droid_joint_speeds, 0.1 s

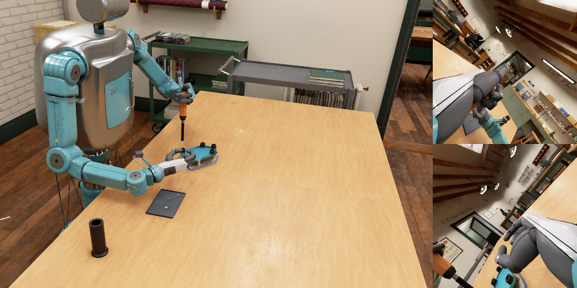R joints 5 14 1 91 118 -53 -7, 472 -139 139, 3 98 18, 100 -4 5, 5, tips 17 33 107, 18 61 108, 7 43 74. L joints 32 32 -45 118 111 -24 28, 382 -46 294, -42 -90 14, -91 42 -6, 0, tips 66 -94 80, 22 -36 64, 5 -34 61. Torso joints 280. Base. Camera 862 -1297 783, -21 87 -45, 97 25 4

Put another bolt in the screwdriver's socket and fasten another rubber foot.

[0.00, 0.00, 0.00, 0.00, 0.00, 0.00, 0.00, 0.95, 0.000, 0.000, 0.000, 0.000, 0.000, 0.000, 0.000, 0.000, 0.000, -0.09, -0.07, 0.06, -0.10, 0.07, -0.09, -0.17, 1.00, 0.000, 0.000, 0.000, 0.000, 0.000, 0.000, 0.000, 0.000, 0.000, 0.000, 0.000, 0.000, 0.00]
